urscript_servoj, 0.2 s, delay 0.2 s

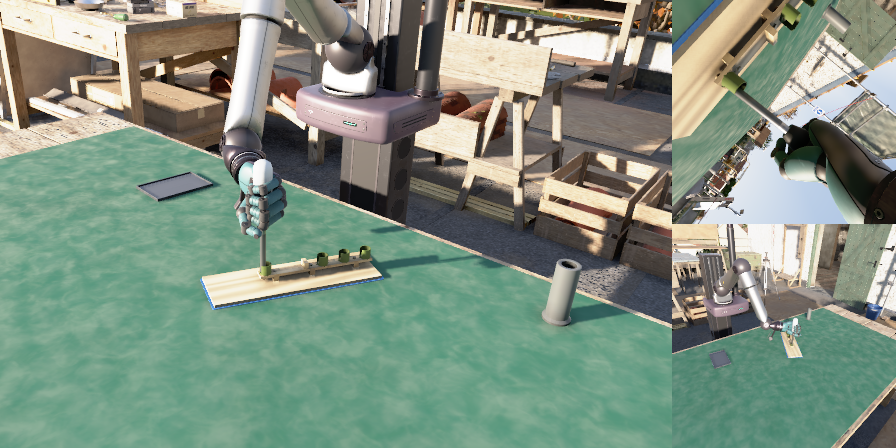R joints -4 57 9 97 -54 -58 -75, 660 259 144, 94 31 -10, -32 94 -11, 0, tips 35 65 102, 20 39 67, 5 37 67, -9 32 64, -22 31 61. Torso joints 655. Base. Camera 1290 919 604, -71 -54 -44, -62 78 5
servoj([-0.0739, 0.9870, 0.1631, 1.6894, -0.9425, -1.0134, -1.3117])
rq_move(255)
set_thumb([0.035, 0.065, 0.102])
set_index([0.020, 0.039, 0.067])
set_middle([0.005, 0.037, 0.067])
set_ring([-0.009, 0.032, 0.064])
set_little([-0.022, 0.031, 0.061])
set_torso([0.655])
set_base([0.000, 0.000, 0.0000])

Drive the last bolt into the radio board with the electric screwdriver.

servoj([-0.0740, 1.0008, 0.1620, 1.6866, -0.9370, -1.0225, -1.3267])
set_thumb([0.035, 0.066, 0.102])
set_index([0.021, 0.047, 0.058])
set_middle([0.005, 0.047, 0.059])
set_ring([-0.010, 0.042, 0.055])
set_little([-0.022, 0.039, 0.049])
